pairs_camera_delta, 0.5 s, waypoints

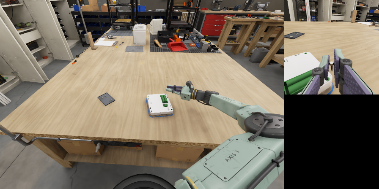R 179 -37 765, -82 -22 53, 54 -62 58, 8. Base. Camera 568, 0 -75 -66

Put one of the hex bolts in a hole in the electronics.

position x=-4 y=+16 z=+8 grip=-3 | base forward=+0 left=+0 turn_left=+0.0
